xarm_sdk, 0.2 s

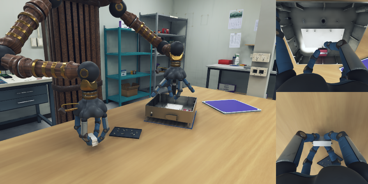R 584 -324 809, 0 0 -100, -54 84 0, 29, tips 0 -25 178, 24 -1 178, -1 24 178, -25 1 178. L 605 243 894, 0 1 -100, -93 37 0, 25, tips 0 23 179, 146 0 157, 0 -22 179, -146 0 157. Base. Camera 1220 -706 1198, -67 70 -25, 72 70 1
right.set_servo_cartesian([584.2, -323.8, 808.9, 179.9, 0.1, -147.1])
right.set_gripper_position(127)
right.move_thumb(0.0, -24.8, 178.3)
right.move_index(23.8, -1.0, 177.6)
right.move_middle(-1.3, 24.0, 177.7)
right.move_ring(-25.2, 0.7, 178.1)
left.set_servo_cartesian([605.1, 243.2, 893.7, 179.7, 0.2, -111.7])
left.set_gripper_position(111)
left.move_thumb(0.0, 22.9, 179.1)
left.move_index(145.7, 0.0, 157.4)
left.move_middle(0.5, -22.2, 179.2)
left.move_ring(-146.2, 0.0, 157.4)
base.move(0.0, 0.0, 0.0)

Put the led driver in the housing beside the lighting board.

right.set_servo_cartesian([584.1, -323.7, 814.6, 179.9, 0.0, -146.9])
right.set_gripper_position(62)
right.move_thumb(0.0, -15.7, 174.0)
right.move_index(12.9, 4.8, 171.8)
right.move_middle(3.7, 13.0, 172.6)
right.move_ring(-12.1, -8.3, 171.0)
left.set_servo_cartesian([605.0, 243.3, 893.8, 179.7, 0.2, -111.7])
left.move_thumb(0.0, 23.0, 179.1)
left.move_index(145.6, 0.0, 157.8)
left.move_middle(0.5, -22.6, 179.3)
left.move_ring(-146.1, 0.0, 157.5)
base.move(0.0, -0.1, 0.0)
